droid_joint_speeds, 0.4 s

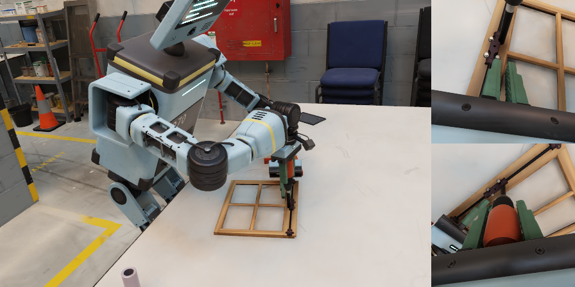R joints 98 23 -78 98 -105 97 84, 485 -71 131, 0 0 -100, -20 -98 0, 38. L joints 62 32 -66 102 -115 36 -24, 462 -18 26, 22 -80 -56, -96 -26 0, 8. Torso joints 420. Base. Camera 775 -1096 755, -41 81 -42, 91 41 -11

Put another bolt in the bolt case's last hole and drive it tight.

[-0.01, 0.01, 0.00, 0.00, -0.01, -0.01, -0.01, 1.00, 0.00, 0.00, 0.00, 0.00, 0.00, 0.00, 0.00, 0.92, 0.000, 0.000, 0.000, 0.000]
